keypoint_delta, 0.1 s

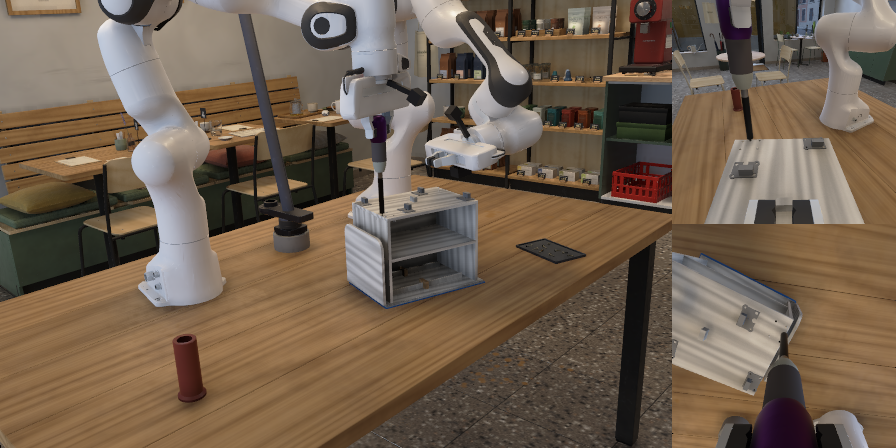R 73 207 1292, 1 100 0, -61 0 -79, 36. L 202 305 1412, -90 16 -41, -41 0 91, 10. Camera 1343, -2 30 96, 100 6 0

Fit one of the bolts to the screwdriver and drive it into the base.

R502503499493500493505500509 L500500500498500504502500496
